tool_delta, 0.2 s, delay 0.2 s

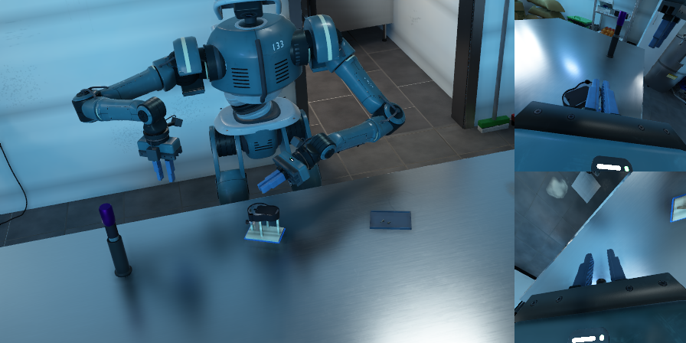R -359 958 1510, 0 100 0, 93 0 -36, 26. L -85 996 1470, -84 26 -48, -50 1 87, 6. Base. Camera 1130, -6 54 84, 99 10 0

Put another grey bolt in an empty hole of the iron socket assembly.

R500500500500500500500 L487502535500501498494 B500500500
